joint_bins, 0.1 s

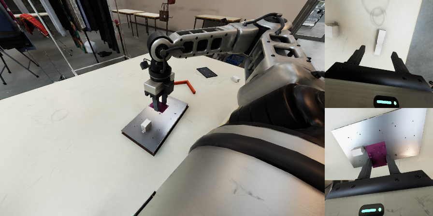R joints 113 71 -109 130 -83 87 46, 330 -263 122, 0 0 -100, 21 -98 0, 41. L joints 104 77 -107 96 -87 87 2, 414 435 94, 0 0 -100, 28 96 0, 75. Torso joints 309. Base. Head -43 46. Camera 98 -55 424, 51 -48 -72, -69 -73 0

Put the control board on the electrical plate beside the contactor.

124 138 126 127 121 127 118 73 128 128 128 128 128 128 128 174 128 128 128 128 128 128
